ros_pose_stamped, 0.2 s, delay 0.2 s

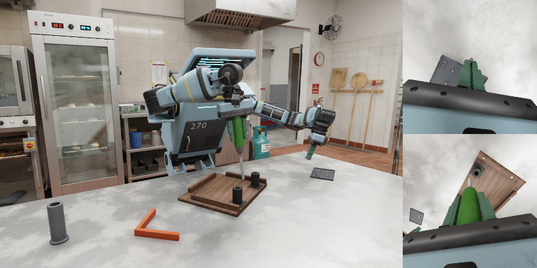R 641 -170 251, 5 12 -99, -29 -95 -13, 34. L 521 333 79, -17 -21 -96, -74 67 -1, 2. Base. Camera 1323 -665 421, -87 45 -19, 46 89 -1
right_pose: {position: {x: 0.6413, y: -0.1702, z: 0.2509}, orientation: {x: -0.986, y: 0.150, z: -0.015, w: 0.064}}
right_gripper: {position: 0.0336}
left_pose: {position: {x: 0.5207, y: 0.3335, z: 0.0787}, orientation: {x: 0.402, y: -0.905, z: 0.063, w: 0.123}}
left_gripper: {position: 0.0021}
base: {forward: 0.0000, left: 0.0000, turn_left: 0.000}

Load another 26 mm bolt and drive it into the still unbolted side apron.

right_pose: {position: {x: 0.5829, y: -0.0951, z: 0.2593}, orientation: {x: -0.979, y: 0.115, z: -0.027, w: 0.167}}
right_gripper: {position: 0.0236}
left_pose: {position: {x: 0.5123, y: 0.2571, z: 0.1010}, orientation: {x: 0.511, y: -0.813, z: 0.156, w: 0.231}}
left_gripper: {position: 0.0039}
base: {forward: 0.0000, left: -0.0001, turn_left: 0.000}
